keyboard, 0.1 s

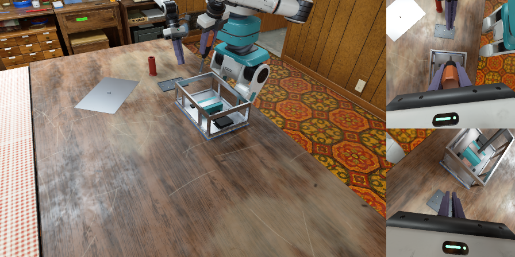R -60 618 1251, 21 90 -38, -51 -23 -83, 9. L 55 470 1075, -15 94 29, 75 -9 66, 34. Base. Camera 1522, 0 65 76, 100 0 0

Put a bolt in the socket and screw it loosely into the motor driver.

R> a7 f8 s2 q7 j4 L> d5 f1 s22 k2 q2 l2 x10
